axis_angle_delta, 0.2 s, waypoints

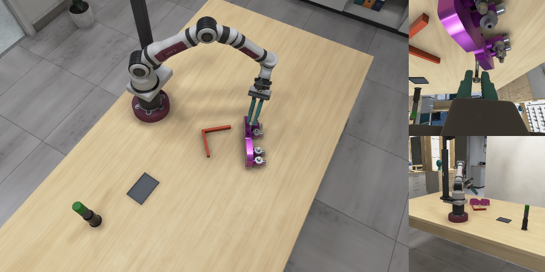R 458 86 130, 15 -70 -70, 99 7 14, 13. Camera 629 -577 1158, -25 43 -87, 86 51 0

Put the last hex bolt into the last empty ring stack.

position: 1.6 2.5 -0.8; rotation: -0.16 0.43 0.89 13.6; gripper: 0.0
